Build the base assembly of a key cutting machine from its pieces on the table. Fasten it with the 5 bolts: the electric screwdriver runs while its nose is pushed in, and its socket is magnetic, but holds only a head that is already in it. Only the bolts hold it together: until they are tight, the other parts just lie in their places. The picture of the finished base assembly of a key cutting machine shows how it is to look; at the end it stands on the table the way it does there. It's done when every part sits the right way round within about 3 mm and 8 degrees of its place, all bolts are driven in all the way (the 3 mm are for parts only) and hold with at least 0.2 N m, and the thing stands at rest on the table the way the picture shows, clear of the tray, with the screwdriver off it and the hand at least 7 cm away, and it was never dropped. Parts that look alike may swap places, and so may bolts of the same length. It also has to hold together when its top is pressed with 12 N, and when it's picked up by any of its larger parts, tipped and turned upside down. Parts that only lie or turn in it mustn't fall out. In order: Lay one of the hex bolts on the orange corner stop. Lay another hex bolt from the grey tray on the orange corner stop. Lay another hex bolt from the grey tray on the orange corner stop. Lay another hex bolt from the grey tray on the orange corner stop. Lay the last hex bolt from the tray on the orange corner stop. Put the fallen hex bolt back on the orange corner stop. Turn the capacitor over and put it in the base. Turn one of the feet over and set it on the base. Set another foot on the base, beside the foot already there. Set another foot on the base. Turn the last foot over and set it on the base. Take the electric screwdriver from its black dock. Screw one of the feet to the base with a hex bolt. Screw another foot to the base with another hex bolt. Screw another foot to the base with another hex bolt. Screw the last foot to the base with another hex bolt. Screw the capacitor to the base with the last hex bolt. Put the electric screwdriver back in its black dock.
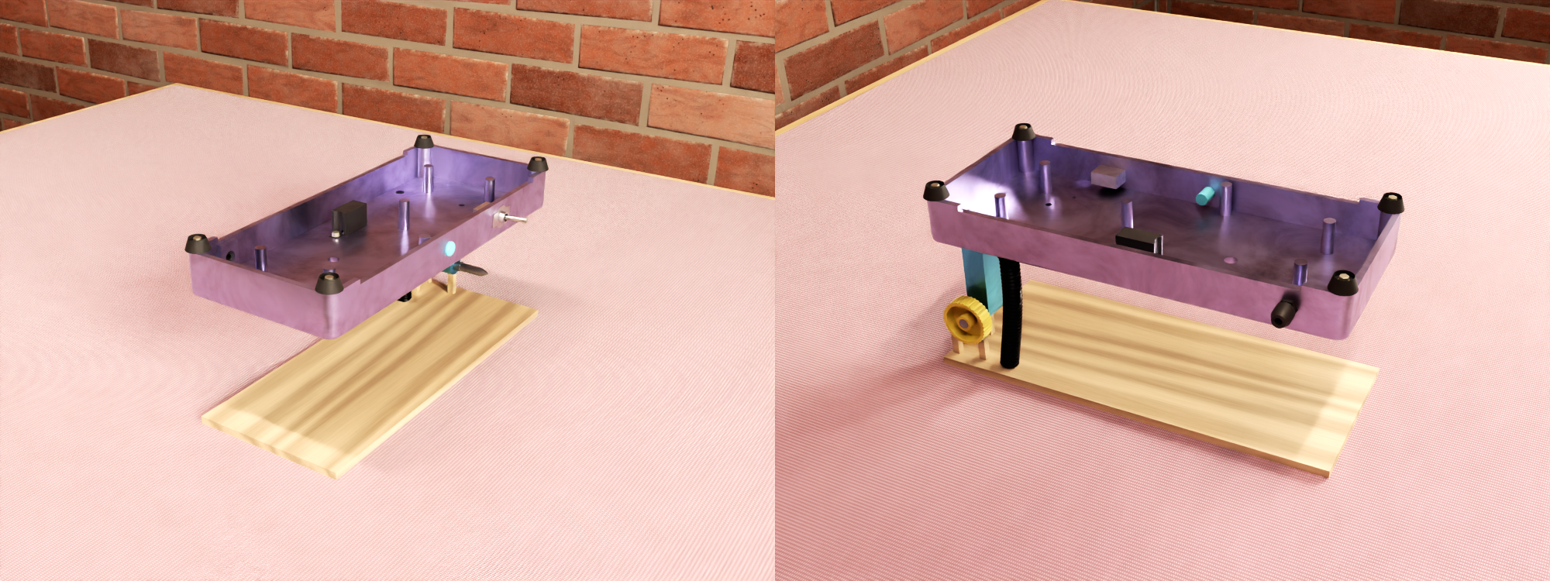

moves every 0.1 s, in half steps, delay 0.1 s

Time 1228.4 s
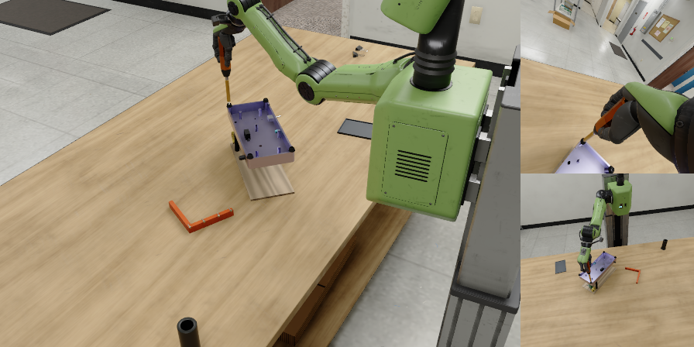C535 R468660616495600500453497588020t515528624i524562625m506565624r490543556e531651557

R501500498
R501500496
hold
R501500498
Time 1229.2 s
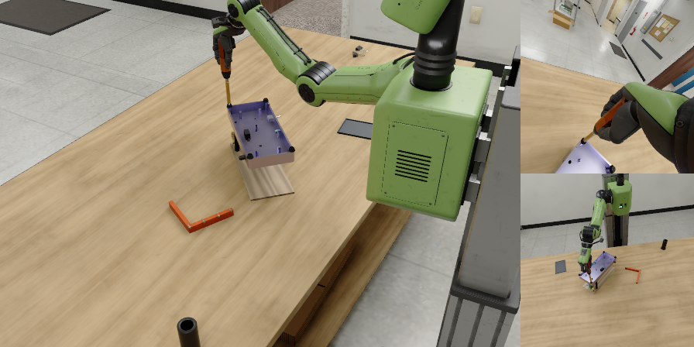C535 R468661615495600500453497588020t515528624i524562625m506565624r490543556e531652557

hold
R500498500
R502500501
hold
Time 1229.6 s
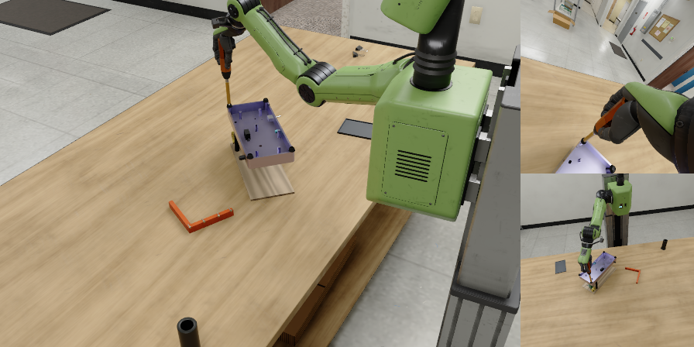C535 R468661615495600500453497588020t515528624i524562625m506565624r490543556e531652557

hold
R501498498
R501500498
R501502498
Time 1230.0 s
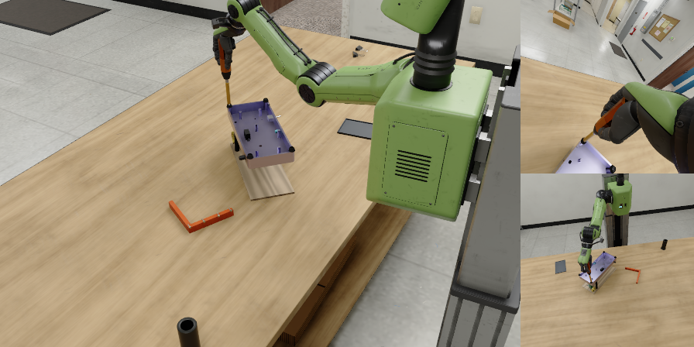C535 R468661615495600500453497588020t515528624i524562625m506565624r490543556e531652556

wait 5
Rt502520494
hold
hold
hold
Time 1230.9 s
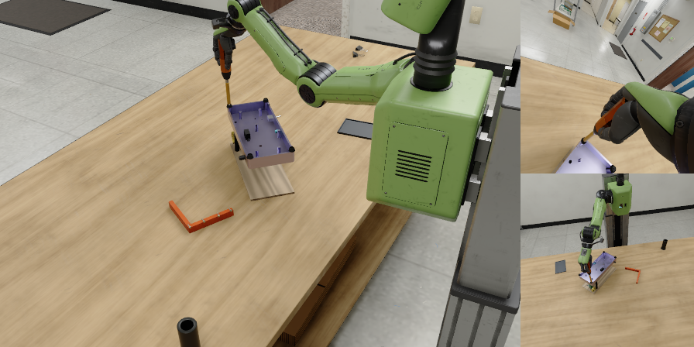C535 R468661615495600500453497588020t515528624i524562625m506565624r490543556e531652556

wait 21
Rt503522493
R500504500t504529489i498486495m499486494
hold
R500506500t503529489
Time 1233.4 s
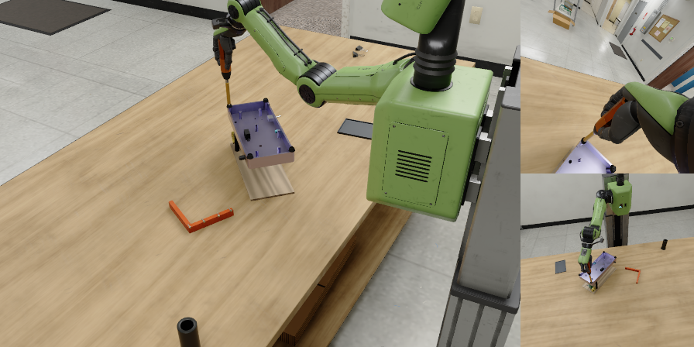C535 R468662615495600501453497588020t516529624i524562625m506565624r490543556e531652556

R500508500
hold
hold
R499508502
Rt502529489
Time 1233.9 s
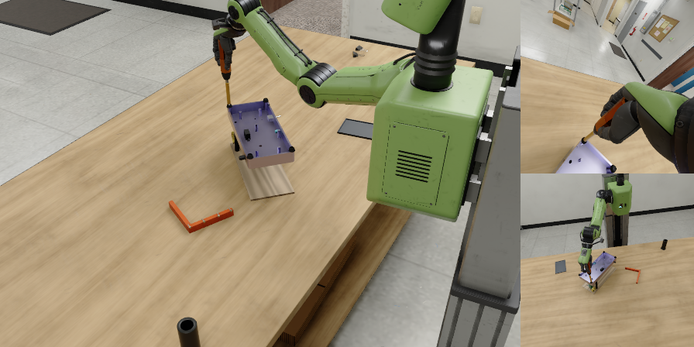C535 R468662615495600501453497588019t516529624i524562625m506565624r490543556e531652556

hold
R500508500
hold
hold
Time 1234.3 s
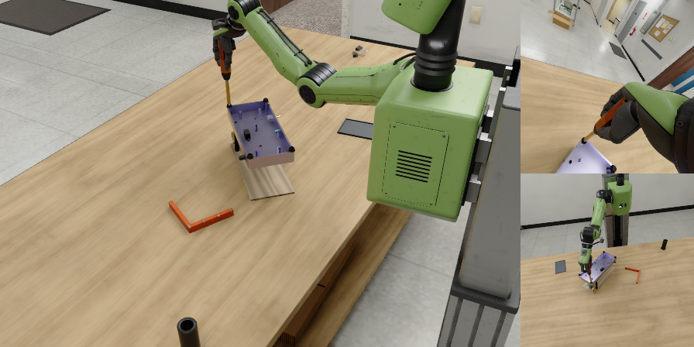C535 R468662615495600501453497588019t516529624i524561625m506565624r490543556e531652556

hold
hold
hold
hold
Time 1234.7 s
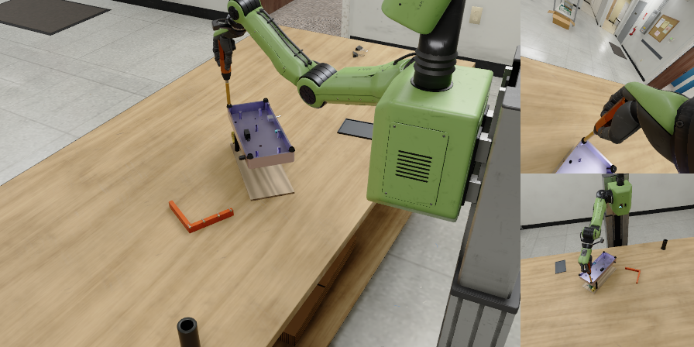C535 R468662615495600501453497588019t516529624i524561625m506565624r490543556e531653556

R500508500
hold
R499508502499500497500
hold
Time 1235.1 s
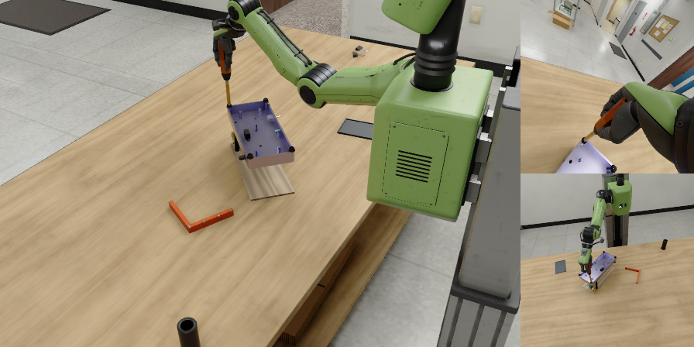C535 R468662615495600501453497588019t515529624i524561625m506565624r490543556e531653556

R500508500t502529489i497486494
R500510500
hold
R502510501
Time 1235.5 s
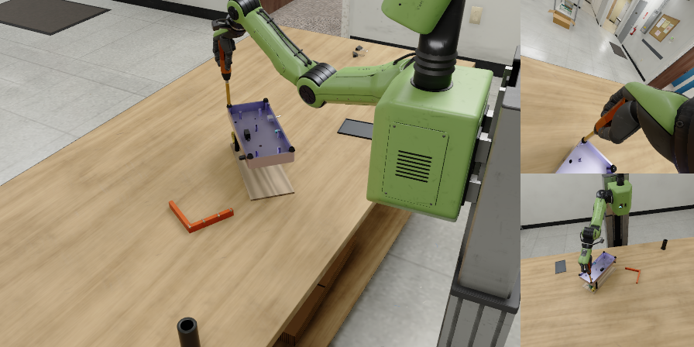C535 R468662615495600500453497588019t515529624i524561625m506565624r490543556e531652556

R502510501
hold
R501512503
hold
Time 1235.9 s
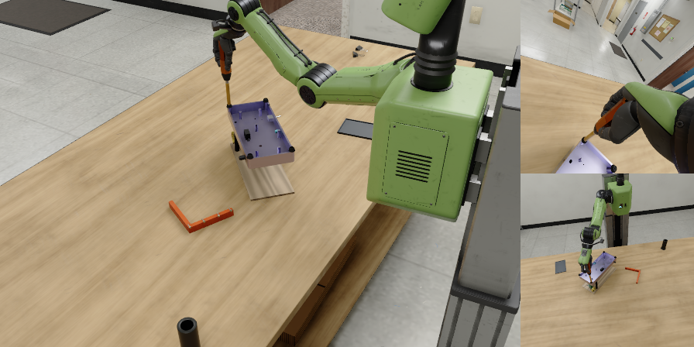C535 R468663615495600500453497588019t515529624i523561625m506565624r490543556e531653556

R502510501i498486495
hold
R502512501500502500500
hold
